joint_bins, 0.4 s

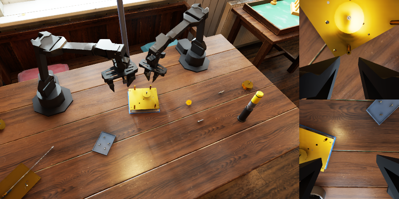R joints 50 11 68 0 102 45, 318 -157 263, -2 -2 -100, 9 -100 2, 66. L joints 71 17 90 0 74 18, 202 64 112, 0 0 -100, -79 -61 0, 22. Camera 937 -359 1001, -54 31 -78, 42 91 7

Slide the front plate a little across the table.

128 128 128 128 128 128 255 128 131 138 128 114 126 88
